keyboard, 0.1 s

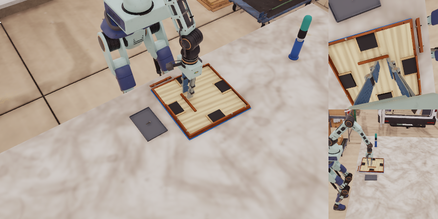R 87 1055 955, 0 100 0, -51 -1 86, 28. Base. Camera 1099, -1 78 63, 100 1 0

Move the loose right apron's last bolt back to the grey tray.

> d1 w1 q1 x15
